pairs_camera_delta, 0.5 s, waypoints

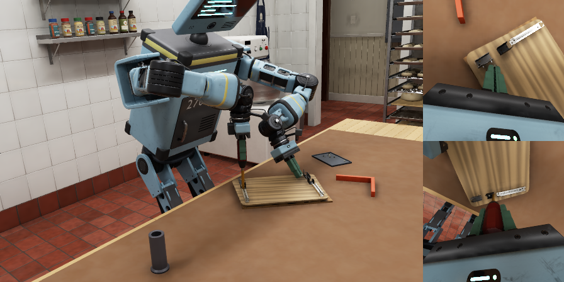R 106 46 1381, 6 95 29, 5 29 -96, 30. L 322 123 1480, 48 87 -14, -66 25 -71, 2. Base. Camera 1352, -6 -96 -29

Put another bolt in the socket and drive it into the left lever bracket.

R: position x=+0 y=+3 z=+1 rotation rx=+0.1 ry=+0.1 rz=-0.2 grip=-30 | L: position x=+1 y=+9 z=+2 rotation rx=+0.0 ry=+0.0 rz=+0.1 grip=-2 | base forward=+0 left=+0 turn_left=+0.0
